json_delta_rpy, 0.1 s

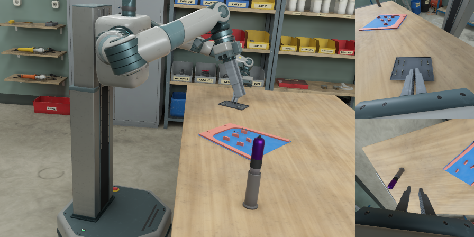R 585 -418 312, 40 -14 -90, 19 98 -6, 27. L 518 509 20, -16 -69 -71, -98 22 1, 6. Base. Camera 641 -1649 632, -19 93 -33, 97 22 6

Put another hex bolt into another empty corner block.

{"left": {"position": {"x": 0.0, "y": 0.1, "z": 4.4}, "rotation": {"roll": 0.0, "pitch": -0.2, "yaw": 0.0}, "grip": 0.00}}
